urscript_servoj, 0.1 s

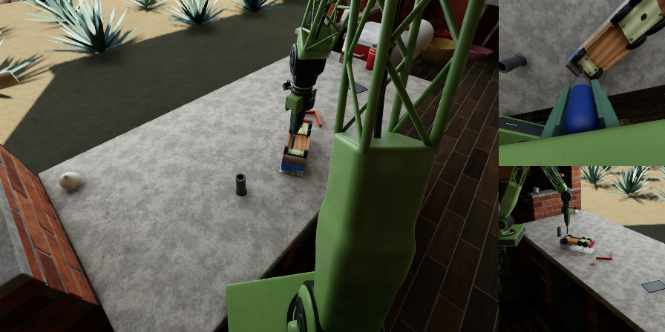R joints 7 22 124 -2 35 -43, 646 -79 225, -3 -2 -100, 61 -79 -1, 32. Torso joints 580. Base. Head -8 48. Camera 18 184 739, 66 -9 -74, -14 -99 0
servoj([0.1274, 0.3837, 2.1658, -0.0349, 0.6140, -0.7531])
rq_move(176)
set_torso([0.580])
set_base([0.000, 0.000, 0.0000])
set_head([-0.1381, 0.8383])

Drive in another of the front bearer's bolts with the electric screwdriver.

rq_move(255)
set_base([0.000, 0.000, 0.0001])
set_head([-0.1363, 0.8384])
